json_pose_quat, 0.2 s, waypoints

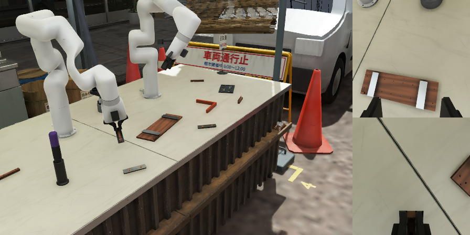R 396 -254 99, -15 23 -96, 58 81 11, 8. L 389 122 301, -40 -35 -85, -37 91 -19, 65. Camera 1492 -1142 757, -58 70 -41, 78 63 -3
{"right": {"position": [0.396, -0.254, 0.099], "rotation": [0.105, -0.295, -0.946, -0.089], "gripper": 0.008}, "left": {"position": [0.389, 0.122, 0.301], "rotation": [0.234, 0.163, -0.948, 0.142], "gripper": 0.065}}

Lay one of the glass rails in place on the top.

{"right": {"position": [0.396, -0.207, 0.127], "rotation": [0.210, -0.380, -0.880, -0.193], "gripper": 0.000}, "left": {"position": [0.403, 0.110, 0.273], "rotation": [0.352, 0.244, -0.876, 0.223], "gripper": 0.044}}
